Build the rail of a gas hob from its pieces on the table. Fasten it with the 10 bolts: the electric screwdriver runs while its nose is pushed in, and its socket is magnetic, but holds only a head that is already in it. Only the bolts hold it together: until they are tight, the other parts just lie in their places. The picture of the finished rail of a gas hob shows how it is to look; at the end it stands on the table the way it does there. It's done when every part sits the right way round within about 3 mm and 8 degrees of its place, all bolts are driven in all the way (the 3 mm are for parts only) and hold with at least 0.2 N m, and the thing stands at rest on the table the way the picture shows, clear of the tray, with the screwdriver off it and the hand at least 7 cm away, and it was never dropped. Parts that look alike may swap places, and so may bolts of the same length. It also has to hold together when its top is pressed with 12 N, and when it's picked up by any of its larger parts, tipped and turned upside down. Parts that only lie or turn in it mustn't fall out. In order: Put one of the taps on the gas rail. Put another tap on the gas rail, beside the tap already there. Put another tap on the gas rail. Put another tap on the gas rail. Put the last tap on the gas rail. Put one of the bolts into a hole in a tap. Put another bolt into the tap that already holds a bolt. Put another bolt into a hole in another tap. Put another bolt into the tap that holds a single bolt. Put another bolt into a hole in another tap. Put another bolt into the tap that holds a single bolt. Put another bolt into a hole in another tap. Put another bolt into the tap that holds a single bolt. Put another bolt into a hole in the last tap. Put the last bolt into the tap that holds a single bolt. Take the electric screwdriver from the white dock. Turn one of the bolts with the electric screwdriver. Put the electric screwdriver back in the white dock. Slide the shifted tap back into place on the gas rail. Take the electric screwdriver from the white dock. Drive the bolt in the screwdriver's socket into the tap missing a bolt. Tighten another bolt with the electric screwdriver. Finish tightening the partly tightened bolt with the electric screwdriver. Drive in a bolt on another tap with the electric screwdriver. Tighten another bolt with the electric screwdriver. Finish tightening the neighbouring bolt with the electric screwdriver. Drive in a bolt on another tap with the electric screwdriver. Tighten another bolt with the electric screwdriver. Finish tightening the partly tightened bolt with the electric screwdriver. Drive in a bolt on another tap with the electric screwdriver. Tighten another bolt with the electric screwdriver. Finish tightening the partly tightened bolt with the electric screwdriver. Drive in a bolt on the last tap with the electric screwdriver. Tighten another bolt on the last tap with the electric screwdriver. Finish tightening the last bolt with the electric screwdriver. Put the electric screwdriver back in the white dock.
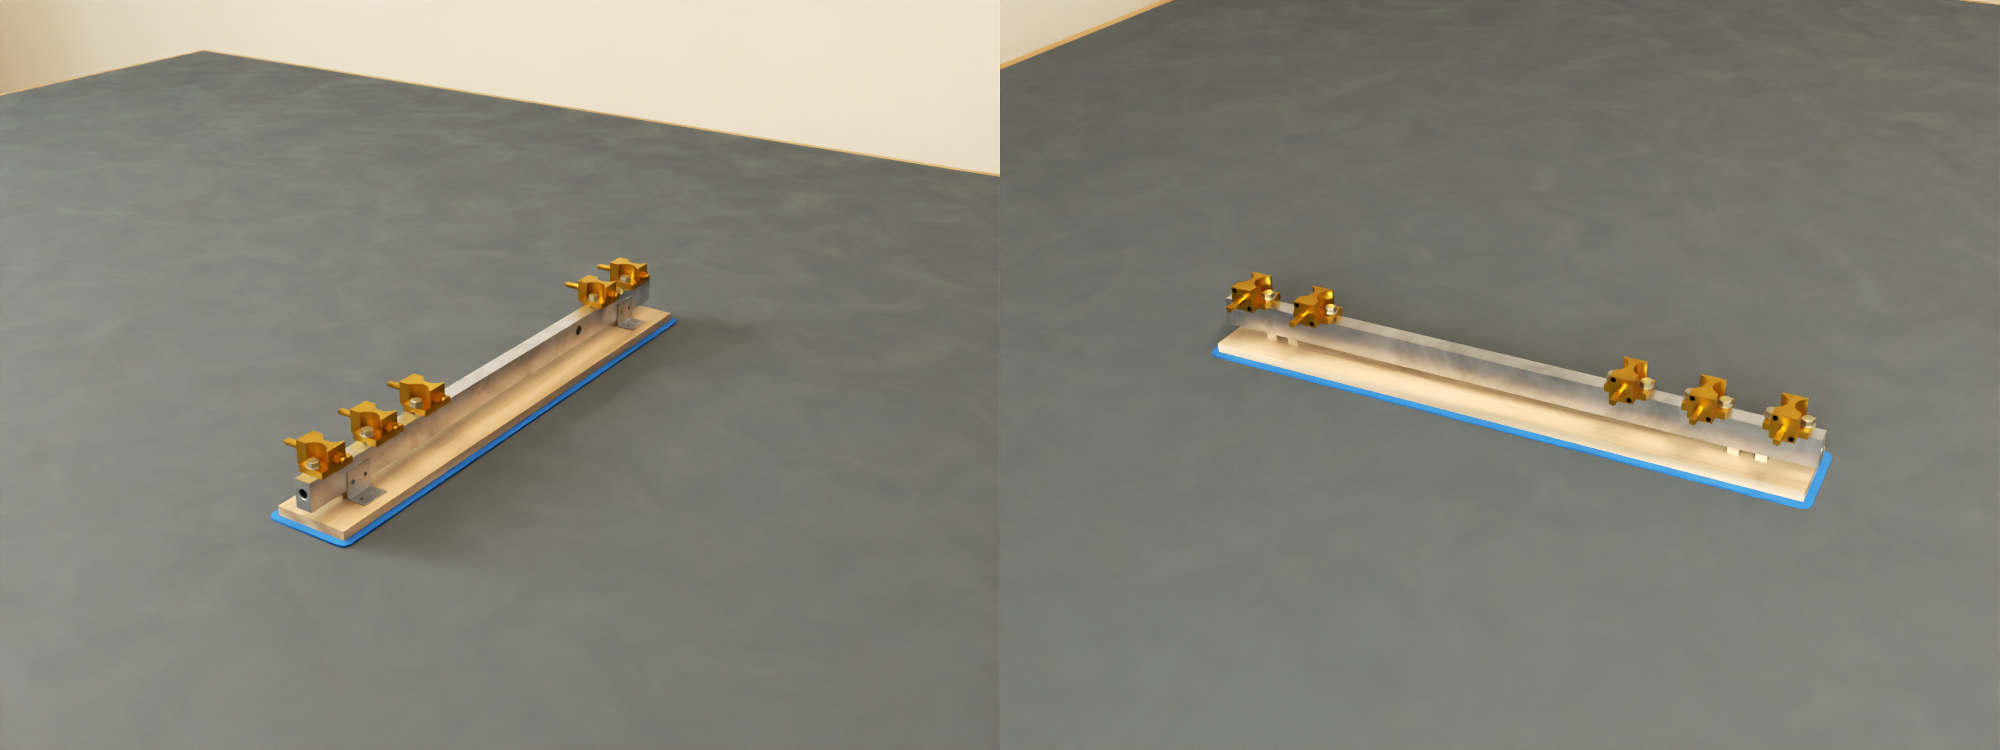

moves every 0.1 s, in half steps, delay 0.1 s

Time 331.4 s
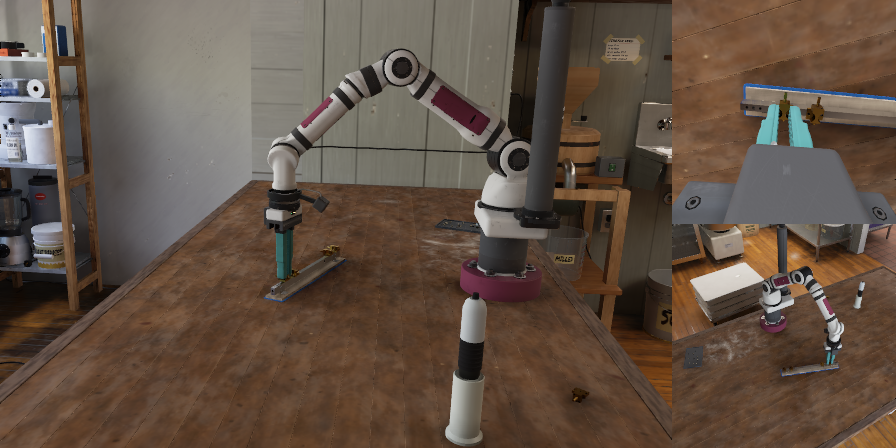C515 R477610557500600500542500591011

hold
hold
hold
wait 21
R499506501499500496500
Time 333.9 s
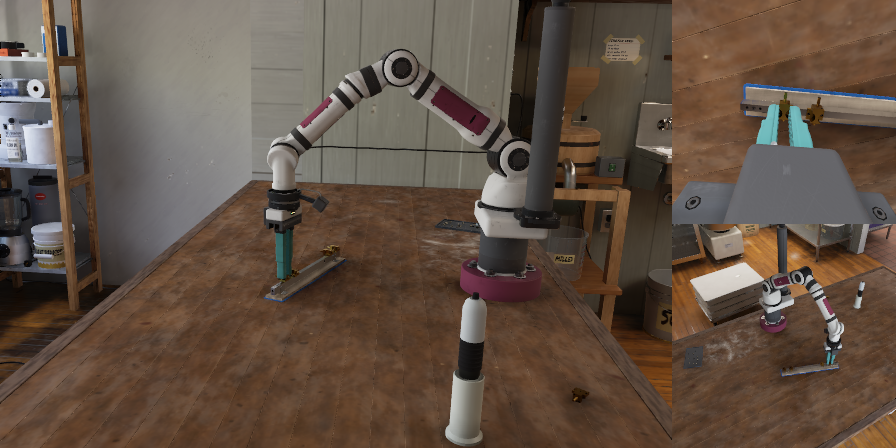C515 R477610557501600500542500591011

R500504503494500486500
R500504503491500483500
R500502500494500489500
R501502499
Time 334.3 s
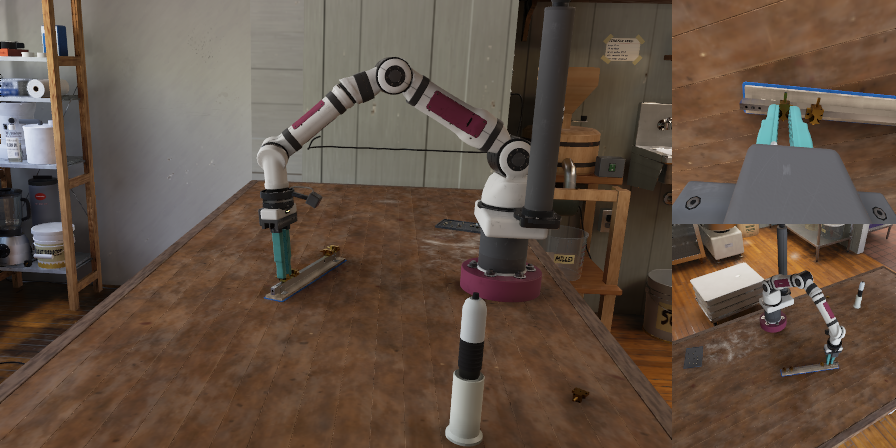C515 R477610558510599495542500591011

R501504499501500501500
R503504500
R504504501501500504500
R506504500501500504500
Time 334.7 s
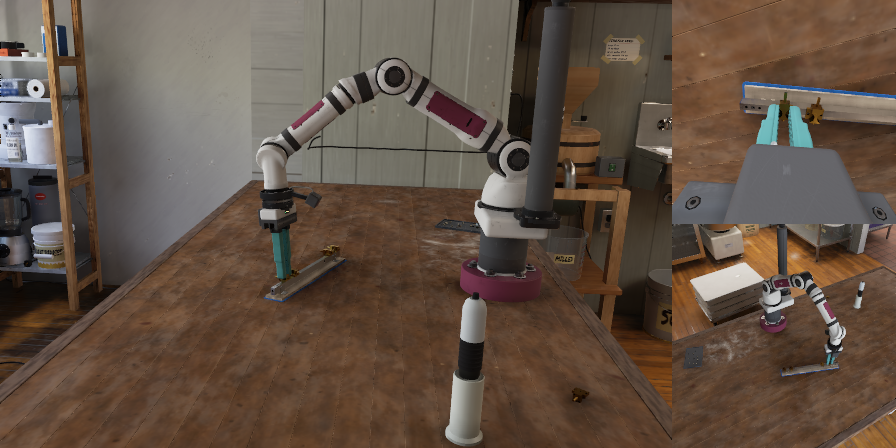C515 R477610558509599496542500591011

R504504501503500503500
hold
R504506499501500501500
hold
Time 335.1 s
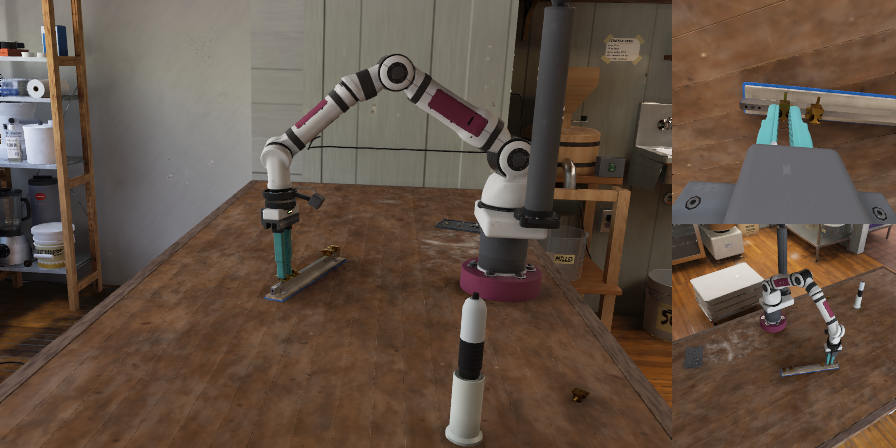C515 R477610558506600497542500591011

R503504497
R501504496
R503504494500500500500
hold
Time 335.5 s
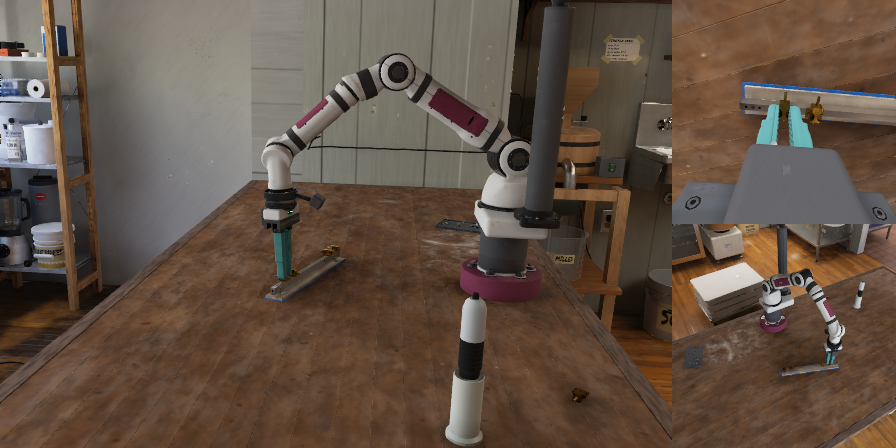C515 R477610558506600498542499591011

R504504499499500501500
R504506501500500503500
hold
R504506504503500500500
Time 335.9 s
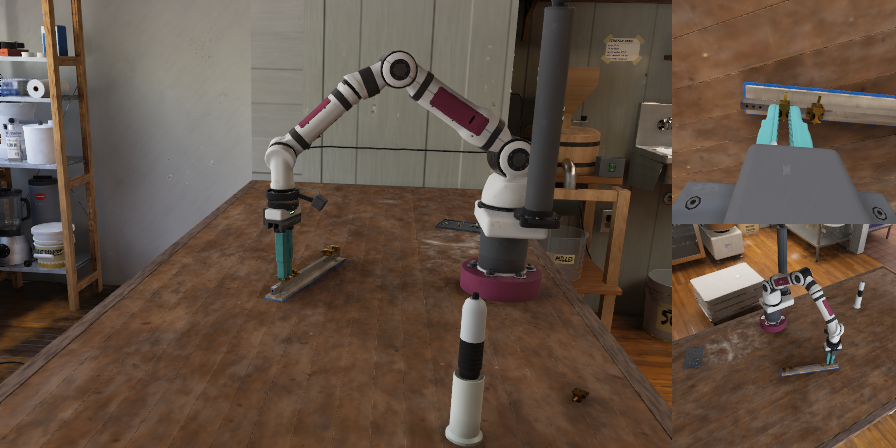C515 R478610557503600498542501591011

R506506503503500503500
R504506501503500506500
R501506499504500504500
hold
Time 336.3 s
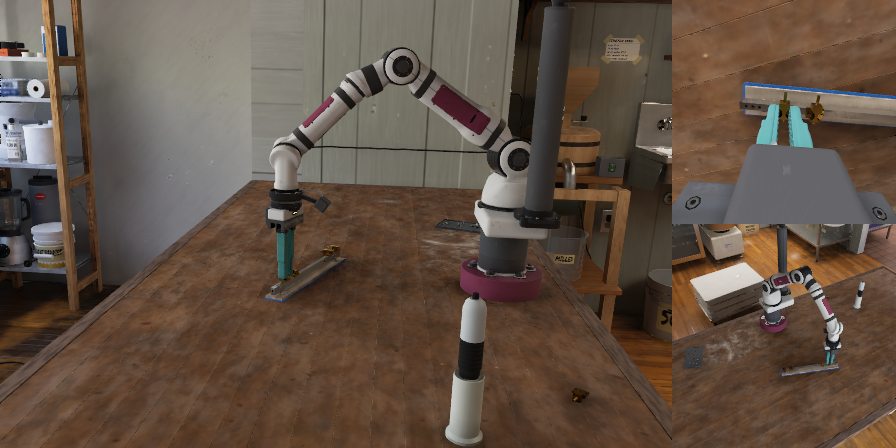C515 R478610557499600500542501591011

hold
hold
hold
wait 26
R500502500497500494500
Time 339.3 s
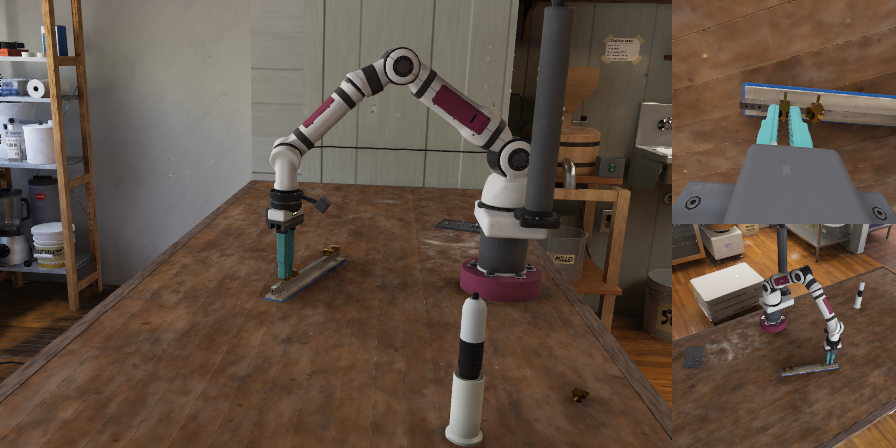C515 R478610557499600501542499591011

R499500501493500487500
R497500503493500485500
R497502503494500489500
R499504501496500493500
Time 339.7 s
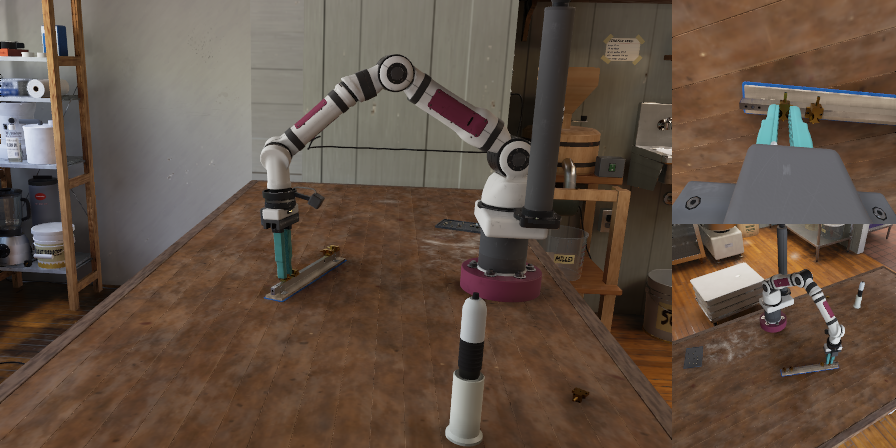C515 R477610558508600497542500591011

R500504500
R501504499
R503504497501500501500
R504504499503500503500
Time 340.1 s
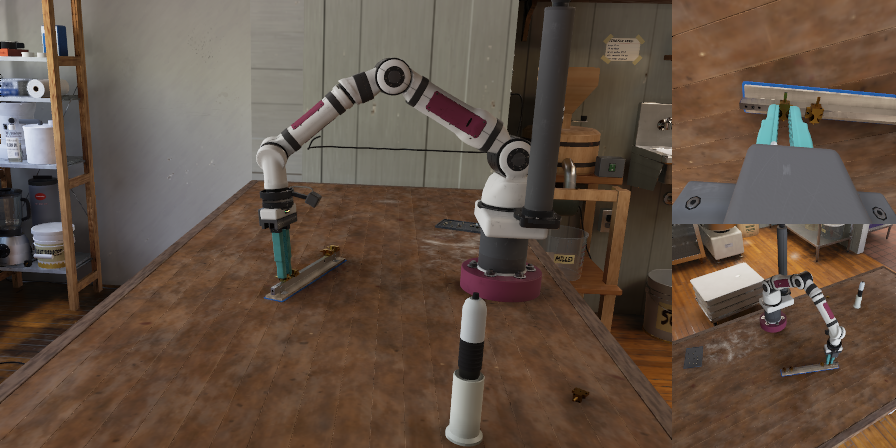C515 R477610558510599495542500591011

R504504499501500504500
R506504500501500504500
hold
hold
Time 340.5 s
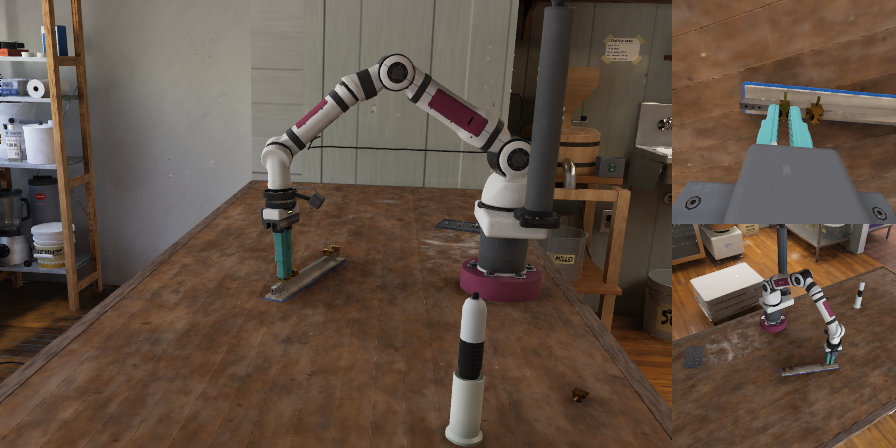C515 R478610558506600497542500591011

R504504499501500499500
R503504497
R501504496
R500504494500500500500
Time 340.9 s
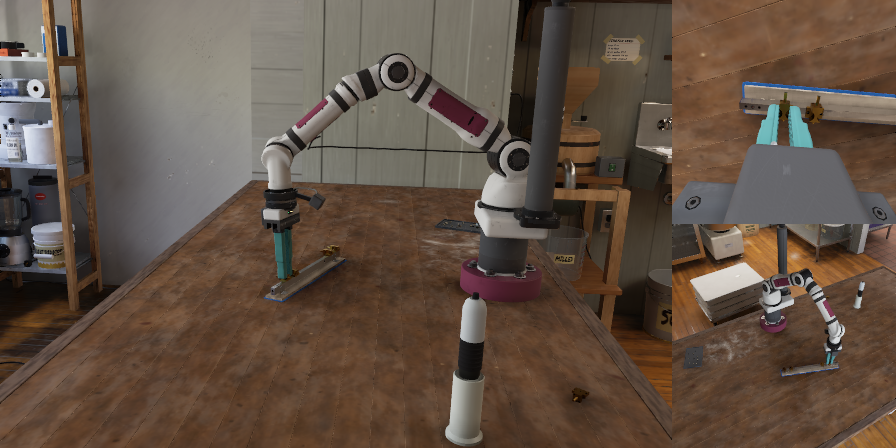C515 R478610558506600498543499591011

R500504494500500503500
R501504496
R503504497500500503500
R503504500
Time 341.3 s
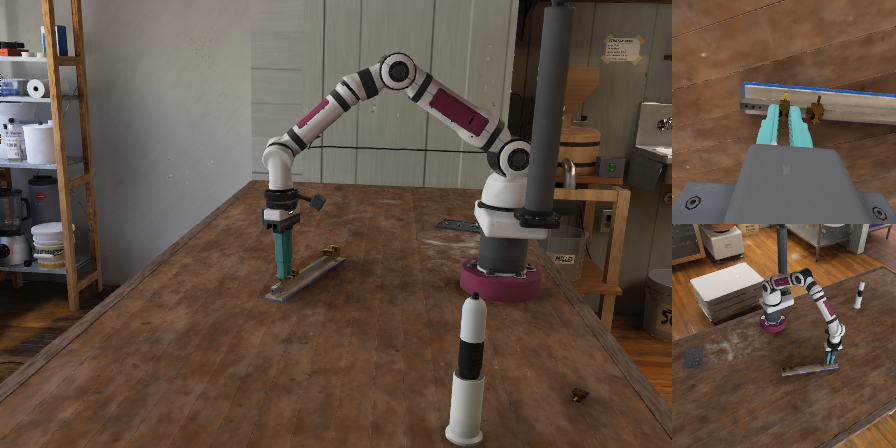C515 R478610557505600499543499591011

R504504501499500501500
R504506501500500503500
R504506499503500506500
R504506499506500506500
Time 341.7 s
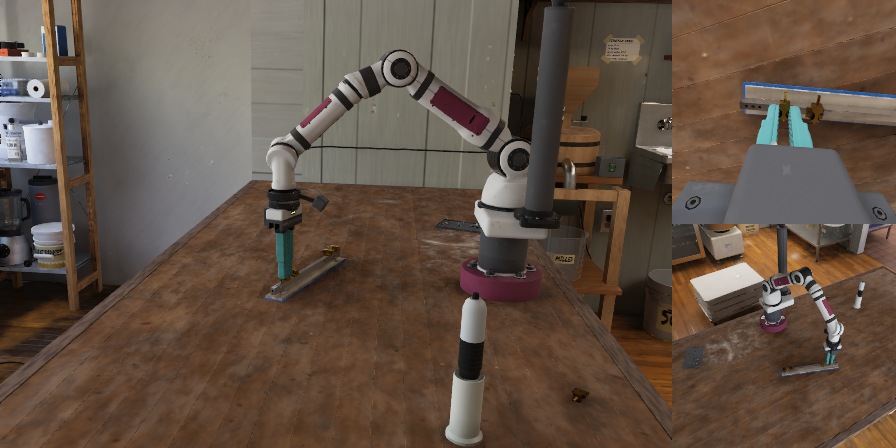C515 R478610557502600499542500591011

R503504497504500504500
hold
R501504499499500499500
hold
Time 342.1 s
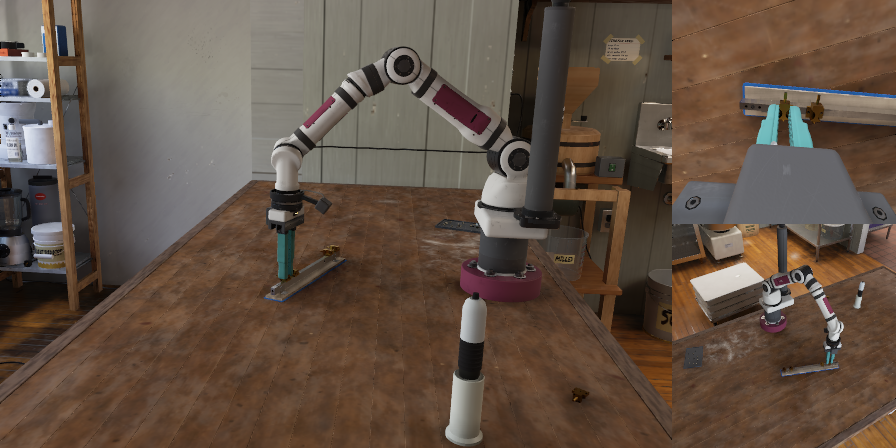C515 R478610557499600502543499590011

hold
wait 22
R501504499499500499509
R501504499500500500500
R500504500
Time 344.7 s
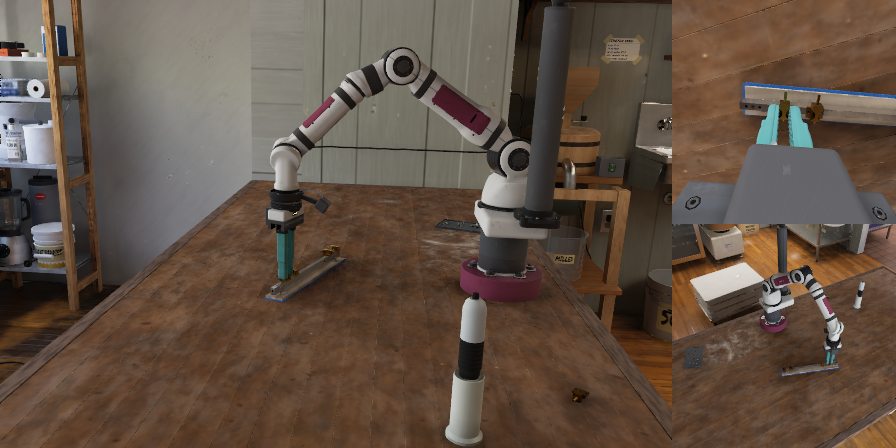C515 R478610557499600501542500591011

hold
hold
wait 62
R500502500500500500518
hold
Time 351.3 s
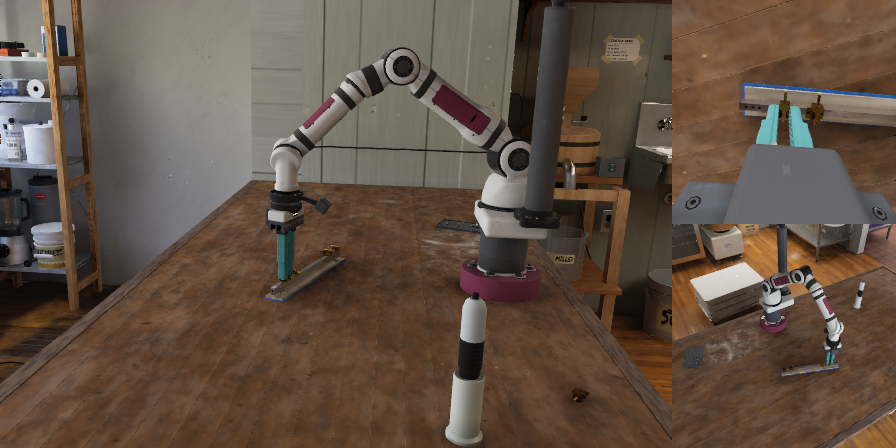C515 R478611557499600501543499591011

hold
hold
hold
hold
R500490500
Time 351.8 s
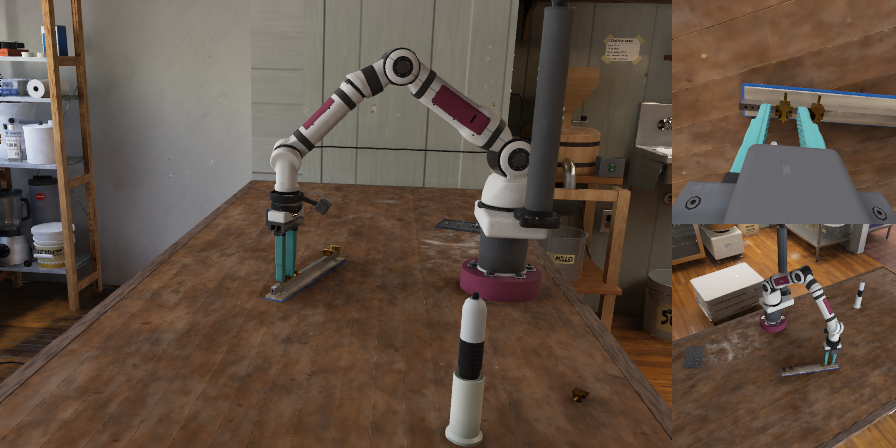C515 R478611557499600501543499591029

R501474499
R507464493500498500515
R518464484500494500500
R534468468500482500500
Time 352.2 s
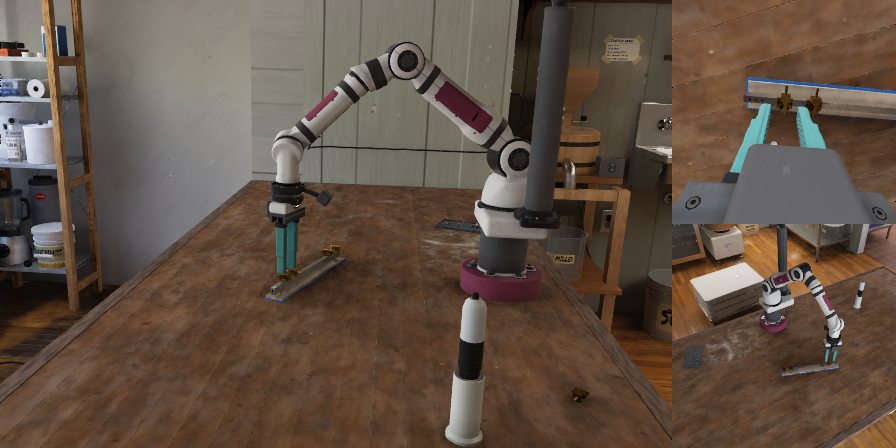C515 R479605556499600501542500591034

R556474448501466501500
R571482436501452501500
R578492428500442503500
R581498426499438501500
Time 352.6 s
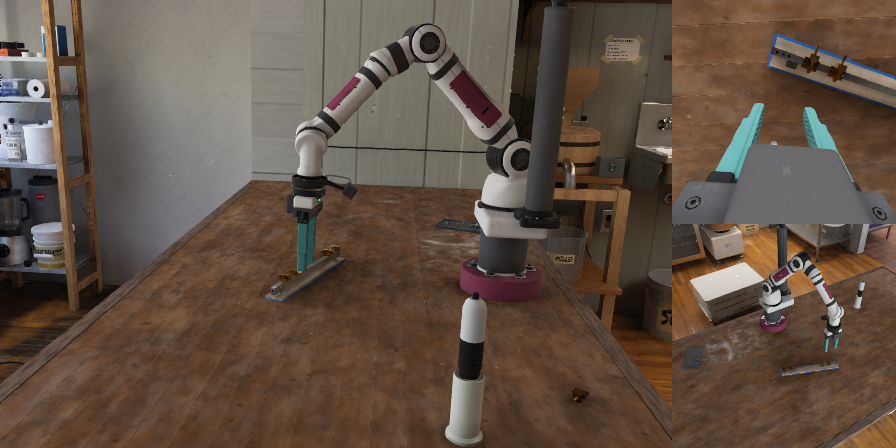C515 R491601545496600501516499599044

R583500424499436501500
R583500424499434501500
R583502424499434501500
R585502424499434501500
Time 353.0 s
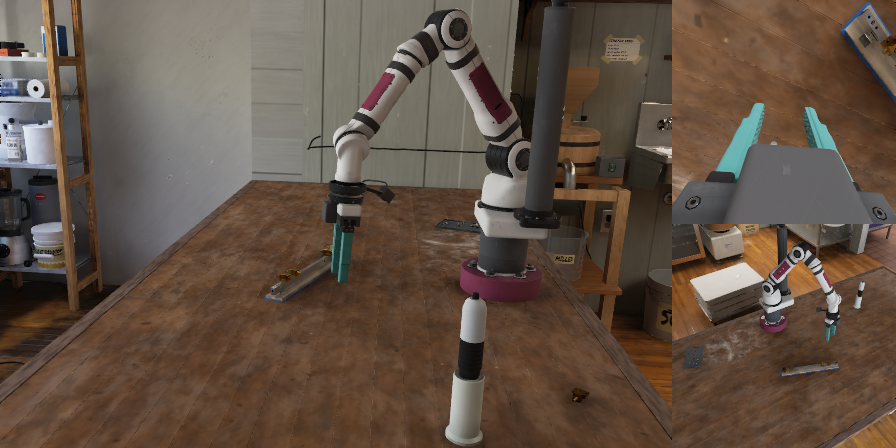C515 R507601529493600499470499595044

R585502424497434500500
R588504424497432500500
R588504424497432500500
R588508424494432500500
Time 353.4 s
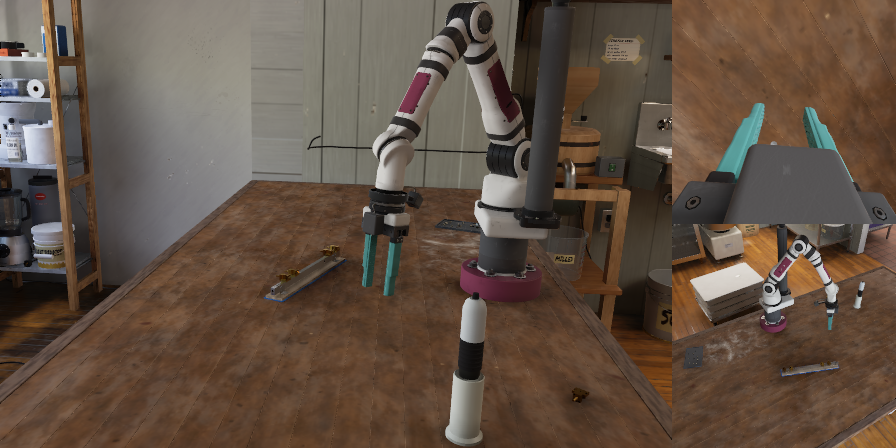C515 R525601513493600495429498570044

R585512424494434500500
R585514424496434499500
R585512424494434497500
R587510425494434497500
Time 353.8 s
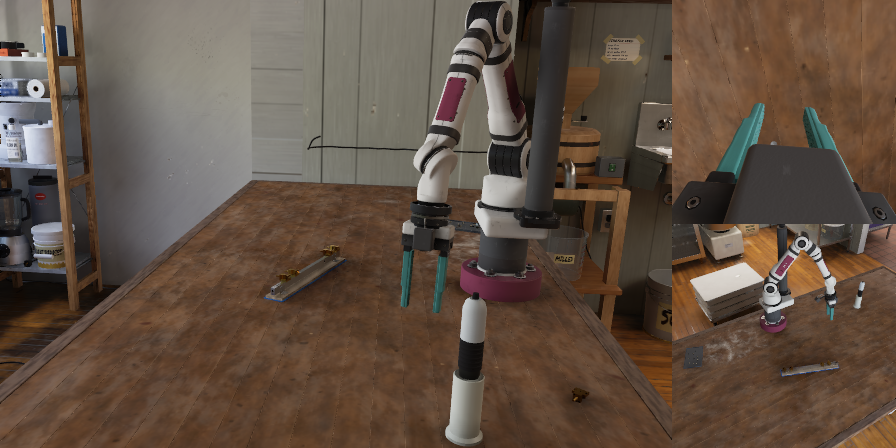C515 R543603497495599491405498530044

R587512425494434497500
R587512425494434497500
R588512424494436497500
R588512421494438497500
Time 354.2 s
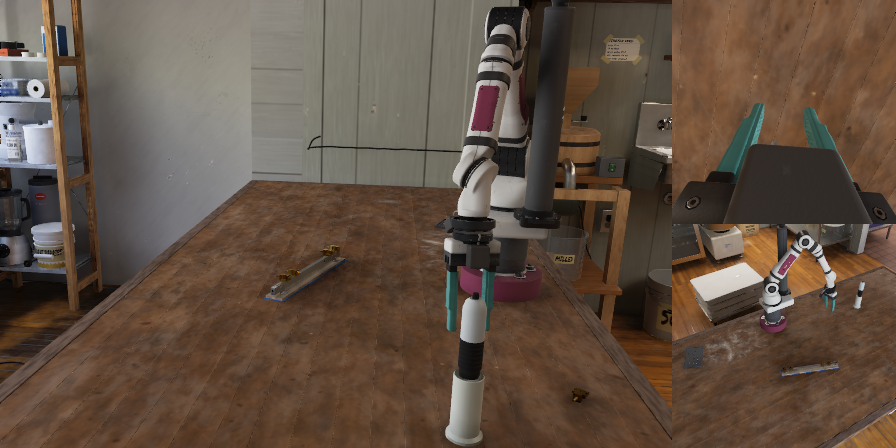C515 R560606482501599487401499483044

R588512421494440497500
R585512427496444496500
R580514433496450496500
R570516440496458496500
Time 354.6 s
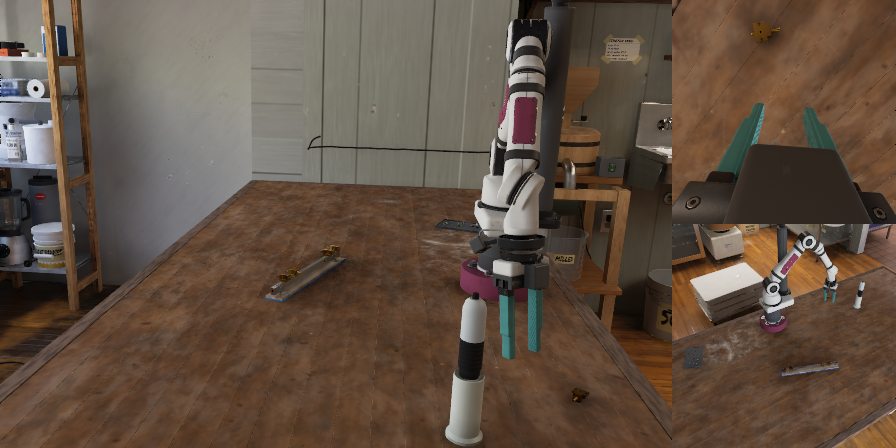C515 R578608466508599487417499445044

R557516450496470496500
R543514461497482497500
R532512473497492497500
R520508483
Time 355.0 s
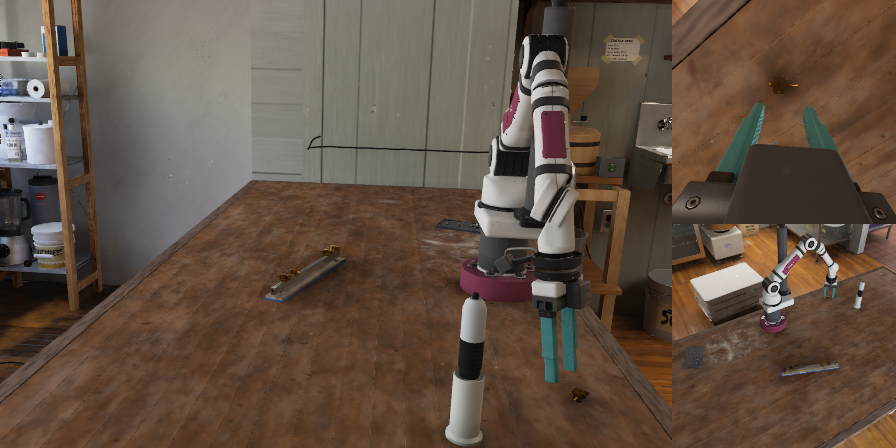C515 R589611457511599488429500430044

R508504491
hold
hold
hold
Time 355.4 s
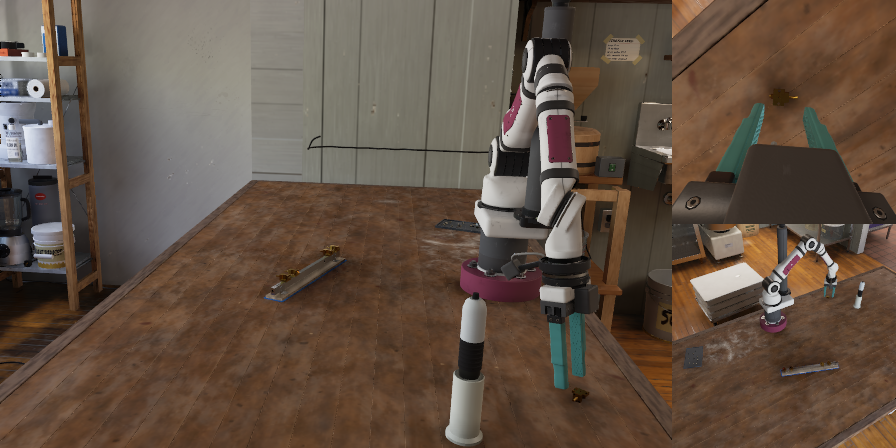C515 R591612455512598487429500430044

hold
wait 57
R500502500500498500500
R503508497
R507514496500498500500
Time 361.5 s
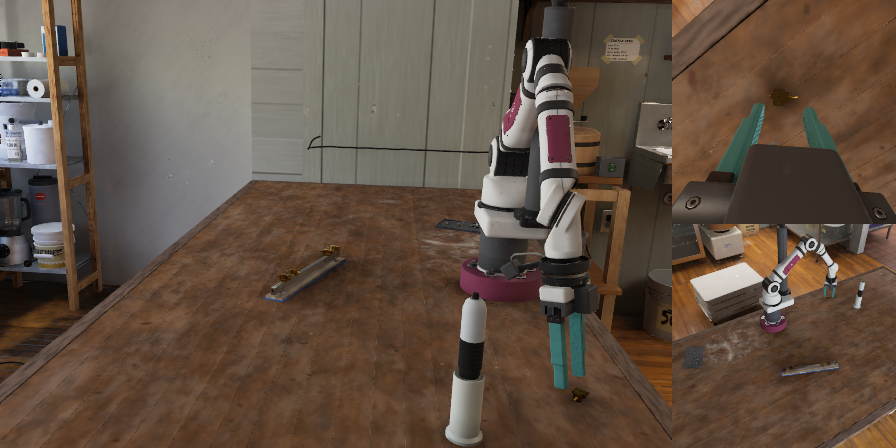C515 R591612455512598487429500429044

R510518496500498500500
R510516496500496500500
R507512496
R504510496
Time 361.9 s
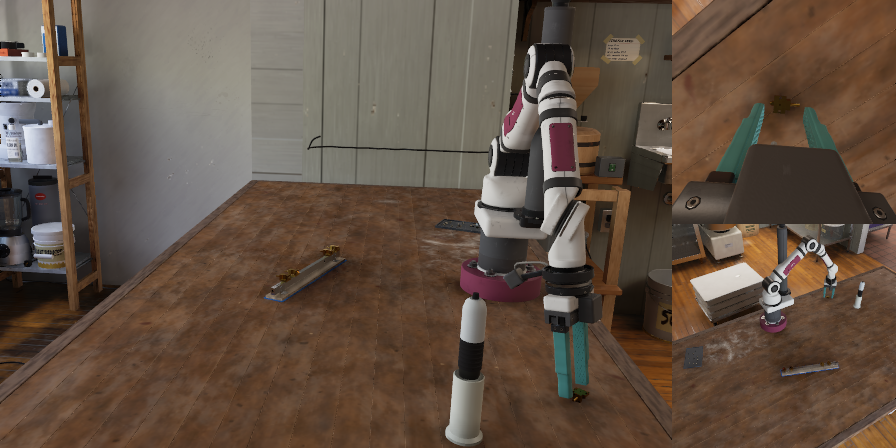C515 R593616454513598487431500428044

R504508496
R503506497
hold
hold
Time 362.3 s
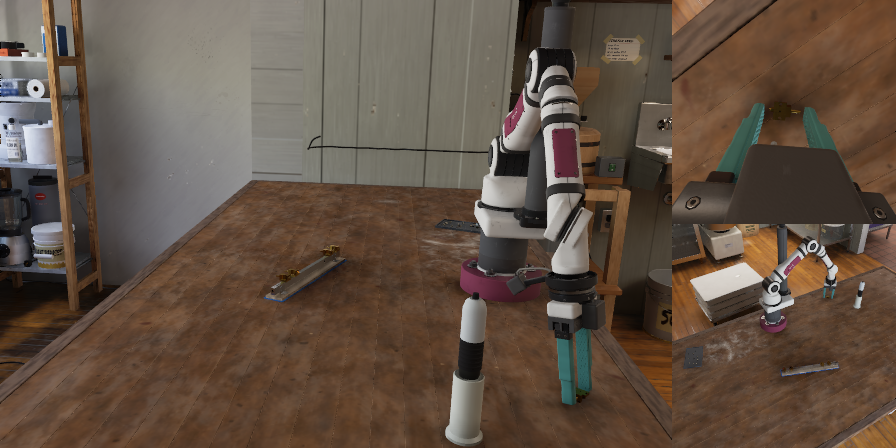C515 R594617454513598488431500428044

R499500499500498500460
R499500499500498500460
R500500500500500500461
hold
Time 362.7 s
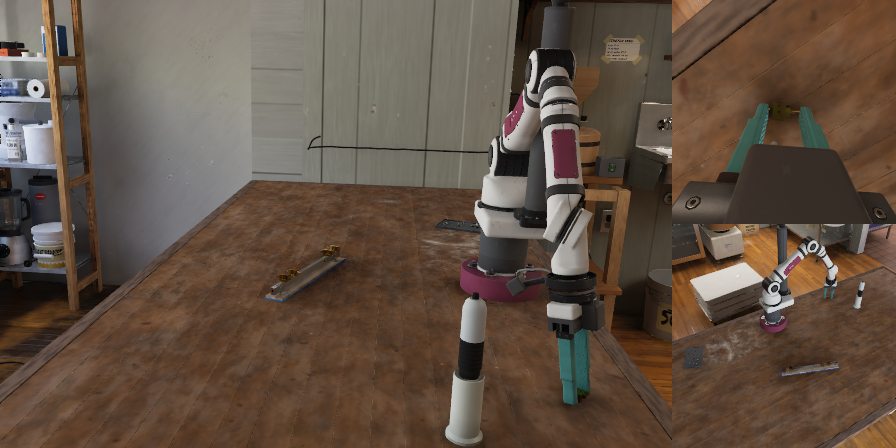C515 R593617453513598488432500427034

hold
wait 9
R501492504503506503500
R506478511506512506500
R510474521511526511500
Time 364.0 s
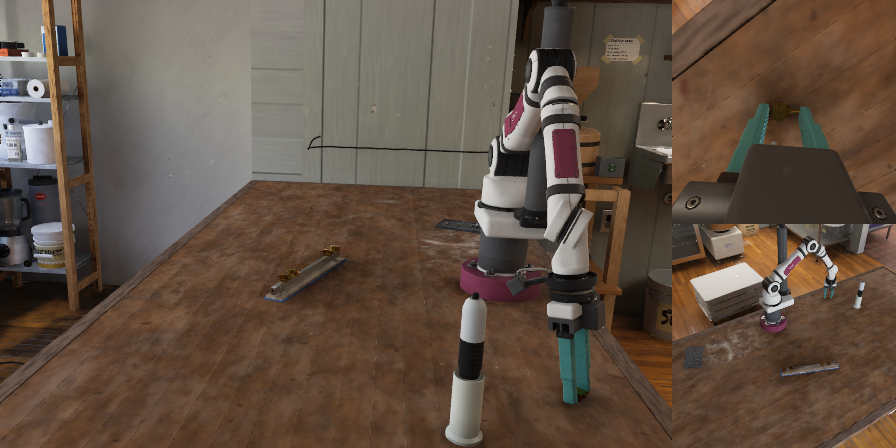C515 R594617454512599488430500428034

R513480530520540514500
R513488535527552515500
R515492539531558517500
R516494541536560515500
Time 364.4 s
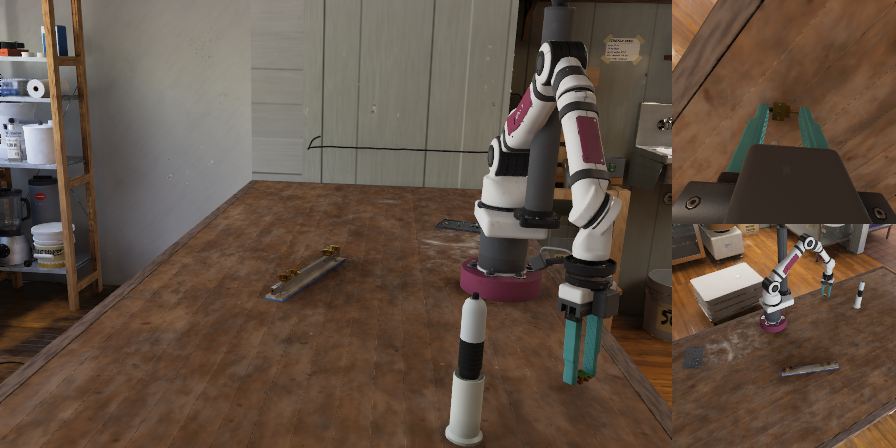C515 R596612460499600502411500454034

R516494541537560511500
R519496541537560505500
R522496541538560501500
R523498539538560495500
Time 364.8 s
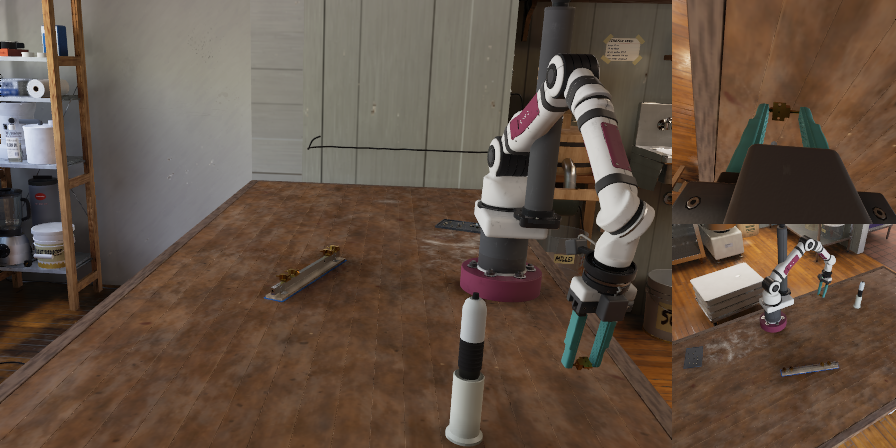C515 R599611468497597525400500491034

R523500539538562492500
R523500539535560490500
R524502538534560485500
R524504535532560481500
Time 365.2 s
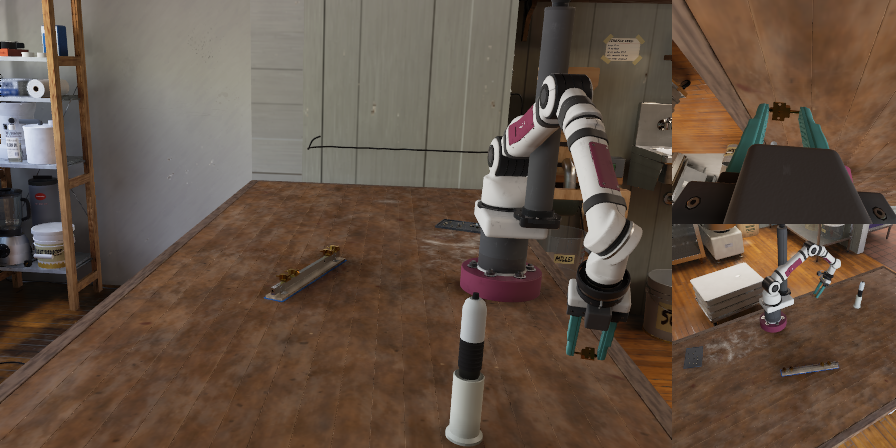C515 R604611476517587547406500535034

R524506535531560477500
R526512534528556477500
R523518531522552477500
R516520524514536483500
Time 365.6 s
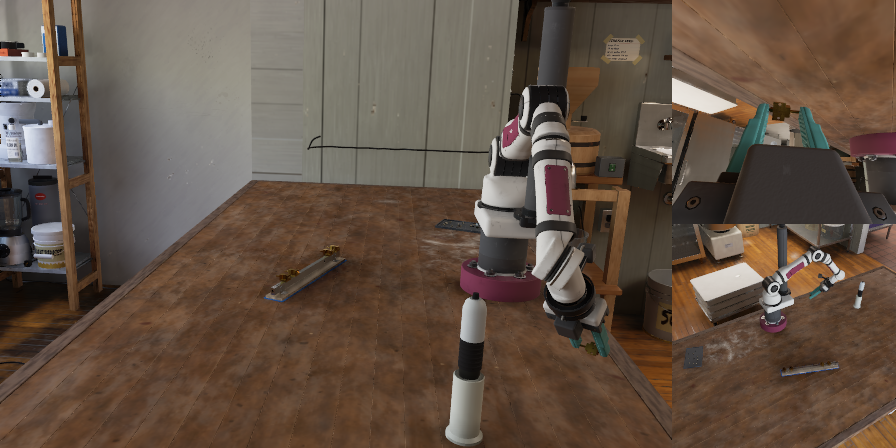C515 R609613483550570550429500571034

R509520514506518491500
R503516506
R500508503
hold
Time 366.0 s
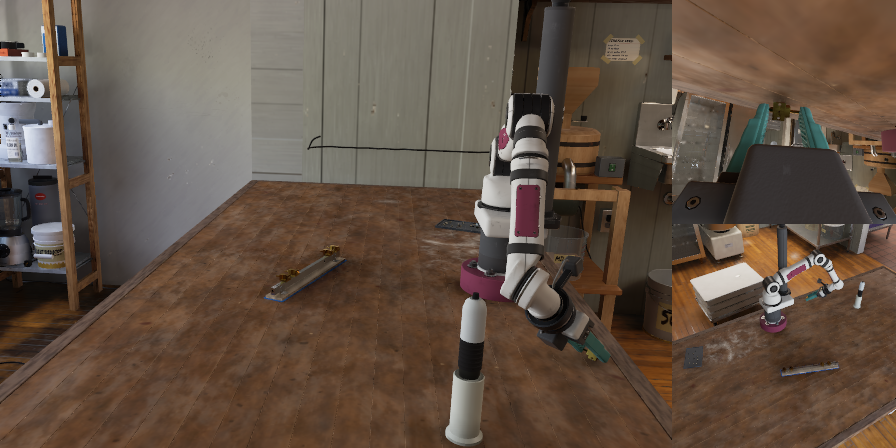C515 R611617487564562545443500582034

hold
hold
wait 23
R500500500500500500514
R500500500500500500512
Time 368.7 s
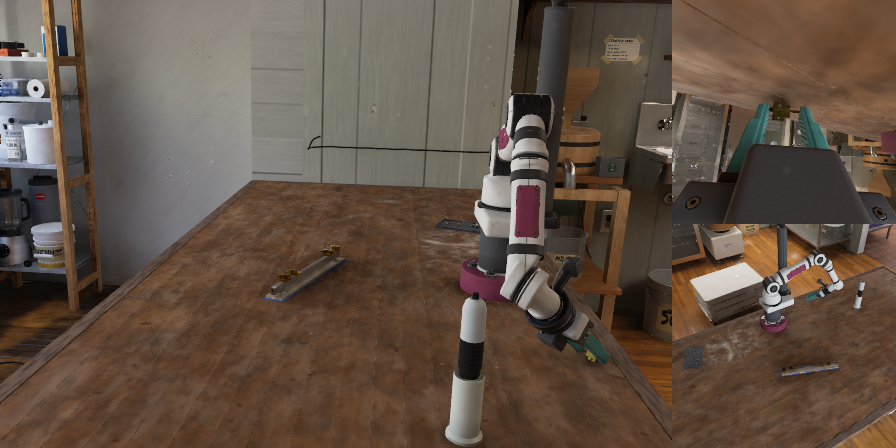C515 R611617487564563545442501582034

hold
hold
hold
R500494500
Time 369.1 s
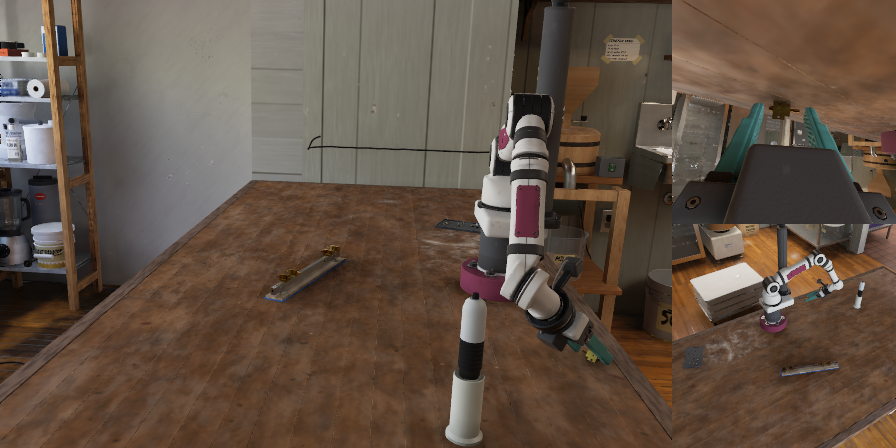C515 R611617487564563545442501582046

R499488501
R499480501
R499474501500500500503
R499476499490500513500
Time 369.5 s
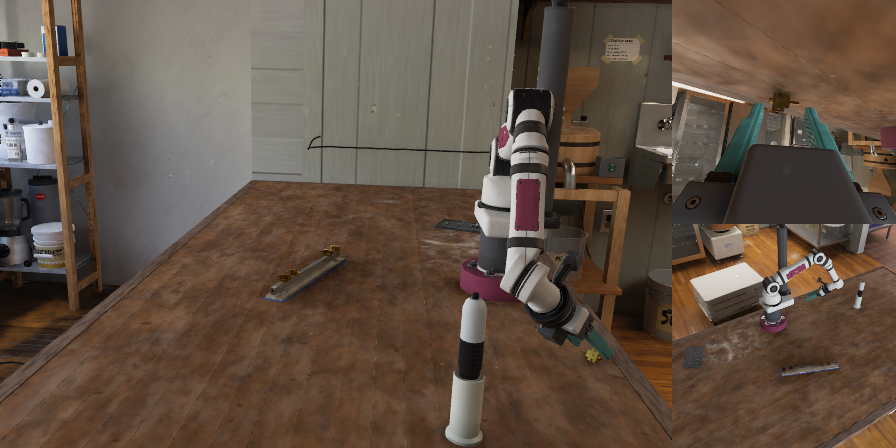C515 R611614487564563544442501582046

R497486497478500531500
R497492497469500546495
R496492496467500548500
R494494494467500548500
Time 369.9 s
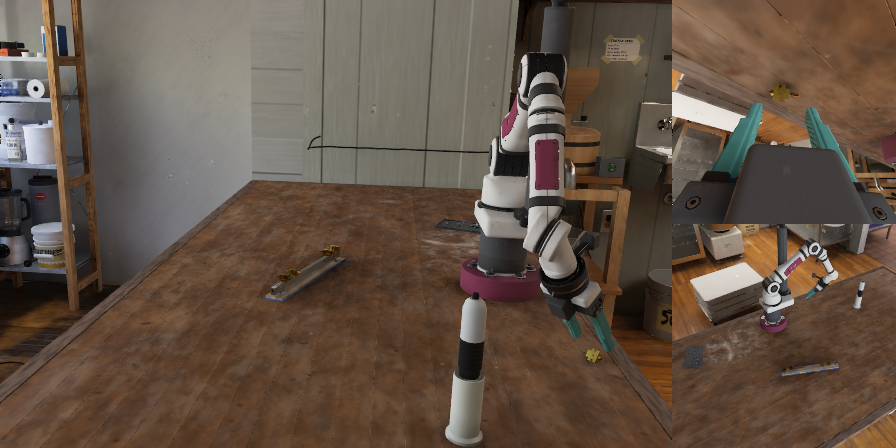C515 R611611487546583532442500582044

R494496494467500548500
R499502496474500538500
R500510497480500526500
R501510499490498513500
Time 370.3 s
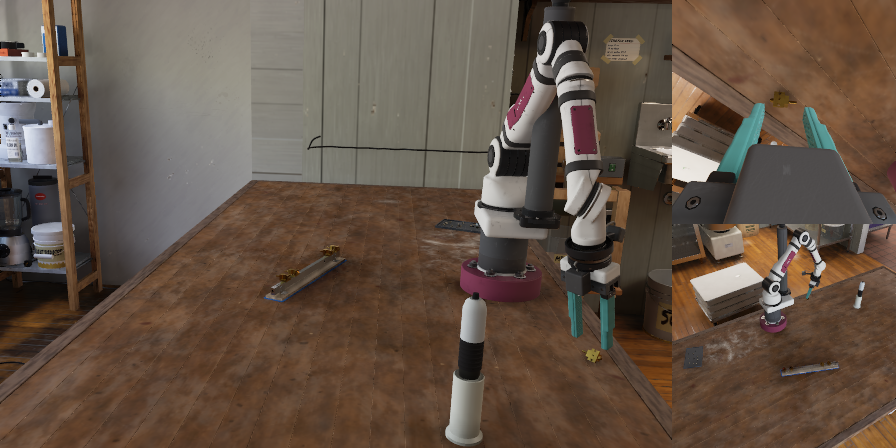C515 R610611486517598512443500582043

hold
R500500500499500501500
hold
hold
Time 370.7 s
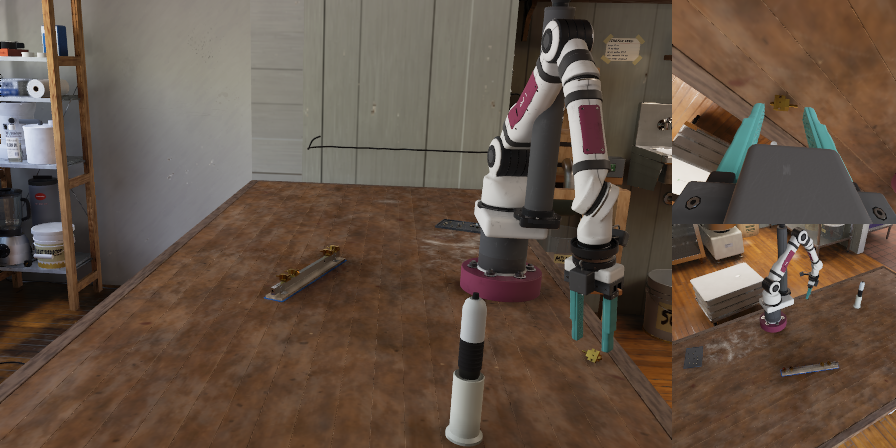C515 R610611486514599510442500582043

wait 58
R500502500
R501510501496502507500
R503518503493502513500
R503518503492502514500
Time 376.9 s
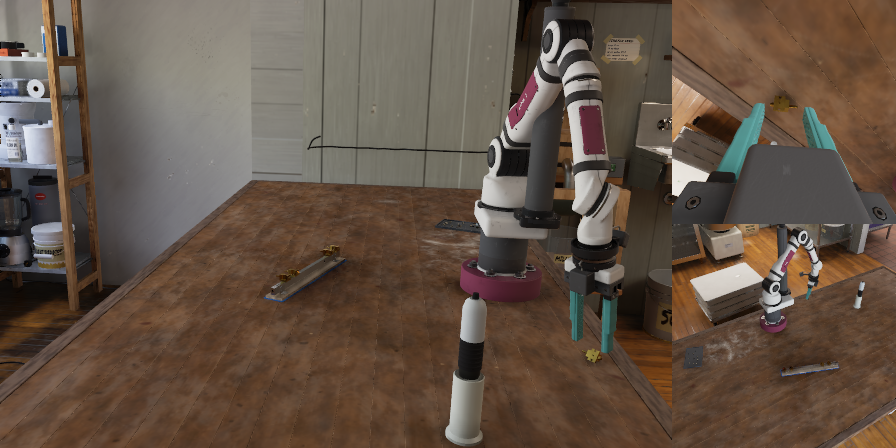C515 R610612486512599509443500582043

R501514501492502511500
R501512501493502510500
R503510500493502507500
R503508500494500506500
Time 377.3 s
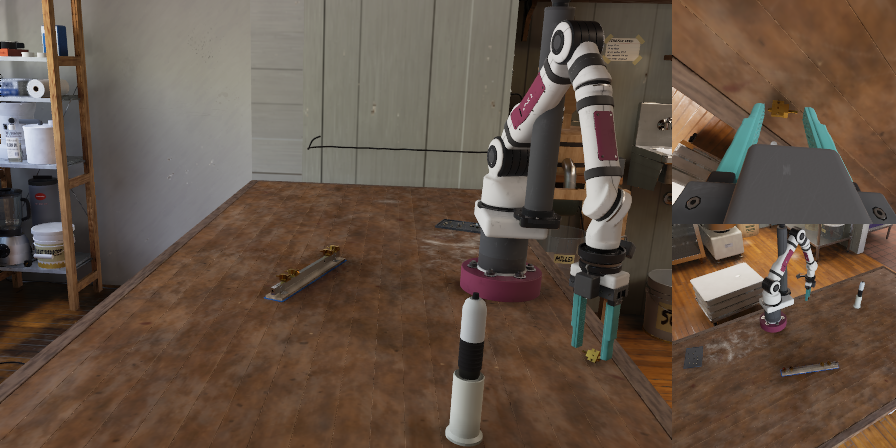C515 R611616487503600503444499583043

R503506500496500504500
R500504500
hold
hold
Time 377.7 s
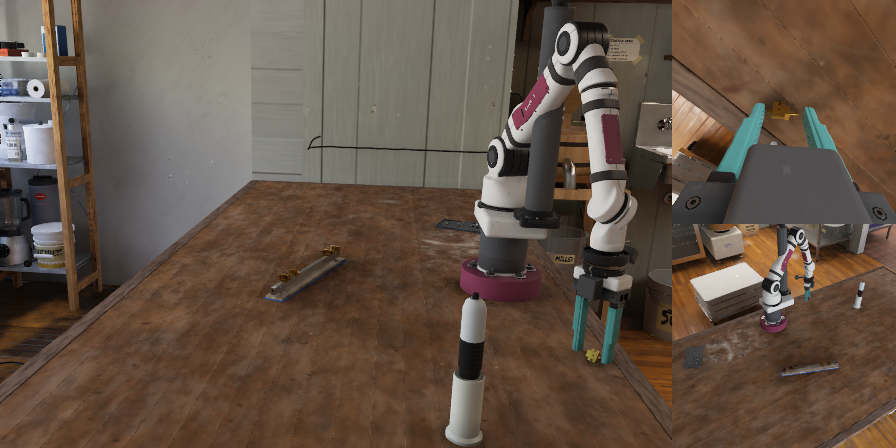C515 R611617487500600500444500583043

R500500500500500500460
R500500500500500500460
R500500500500500500460
hold
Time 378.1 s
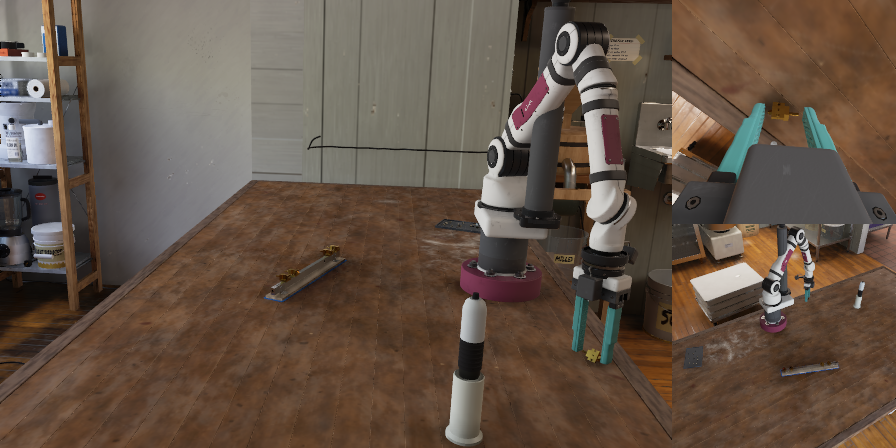C515 R611617487500600500444500583036

R500500500500500500490
R500500500500500500490
R500498500500500500490
hold
R500500500
hold
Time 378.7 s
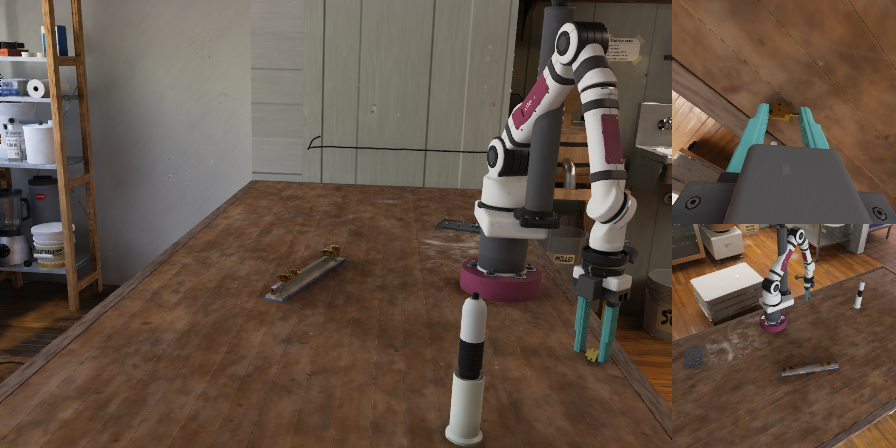C515 R611617487500600500444500583034

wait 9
R500492500503502497500
R500478500507504490500
R499472501514506480500
R500478506522510466500
